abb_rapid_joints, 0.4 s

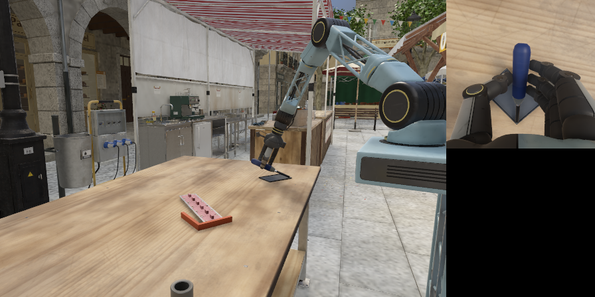R joints 44 51 4 92 32 28 5, 709 -445 832, 35 10 -93, 28 -96 1, 25, tips 0 -26 175, 30 23 178, 0 22 178, -30 22 178. Torso joints 516. Base. Camera 82 1012 1177, 51 -84 -16, -86 -52 0
MoveAbsJ [43.5,51.4,4.3,92.1,32.0,28.3,5.0], vmax, fine, tool0;
g_MoveTo 25.1;
Set_thumb [0.0,-26.3,175.4];
Set_index [30.3,22.7,178.2];
Set_middle [0.0,22.1,178.0];
Set_ring [-30.3,21.7,178.0];
Set_torso [515.9];
Set_base [0.0,0.0,0.0];

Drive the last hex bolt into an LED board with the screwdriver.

MoveAbsJ [43.9,51.3,4.5,92.5,32.1,28.1,4.7], vmax, fine, tool0;
g_MoveTo 9.9;
Set_thumb [0.0,-1.2,165.4];
Set_index [30.3,6.7,172.2];
Set_middle [0.0,7.2,173.1];
Set_ring [-30.3,6.8,172.9];
